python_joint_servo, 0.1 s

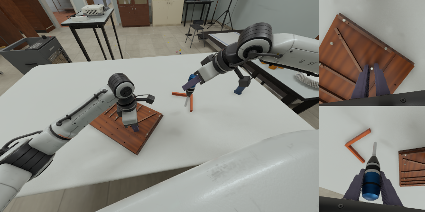R joints 101 81 -92 130 -101 67 -147, 460 -285 182, 51 18 -84, -33 95 0, 37. L joints 59 8 -66 93 59 -109 156, 418 -5 31, 0 0 -100, -99 13 0, 13. Torso joints 291. Base. Head -20 50. Camera 143 -26 496, 60 -22 -77, -34 -94 0
right.servo_j([1.754, 1.412, -1.602, 2.269, -1.754, 1.175, -2.563])
right.gripper.move(0.037)
left.servo_j([1.031, 0.138, -1.145, 1.629, 1.025, -1.895, 2.719])
left.gripper.move(0.013)
torso.move(0.291)
base.move(0.000, 0.000, 0.000)
head.move(-0.348, 0.874)

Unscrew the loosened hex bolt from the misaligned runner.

right.servo_j([1.756, 1.413, -1.600, 2.270, -1.752, 1.178, -2.563])
right.gripper.move(0.027)
left.servo_j([1.055, 0.148, -1.171, 1.630, 1.053, -1.875, 2.506])
